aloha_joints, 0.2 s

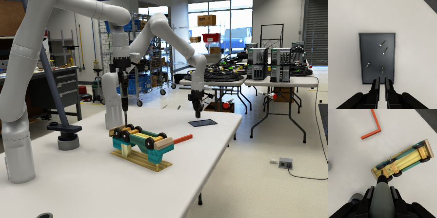R joints 42 21 -19 84 8 76 -20, 319 31 290, 0 -1 -100, 66 -75 1, 35. L joints 1 46 43 97 -39 52 18, 503 532 68, -1 0 -100, 64 -77 0, 10. Camera 990 -1062 509, -39 89 -24, 92 39 -4
[0.022, 0.808, 0.748, 1.700, -0.673, 0.912, 0.310, 0.12, 0.727, 0.375, -0.328, 1.474, 0.132, 1.326, -0.350, 0.41]

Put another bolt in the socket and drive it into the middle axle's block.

[0.022, 0.808, 0.748, 1.700, -0.673, 0.912, 0.310, 0.12, 0.722, 0.368, -0.330, 1.454, 0.123, 1.349, -0.341, 0.30]
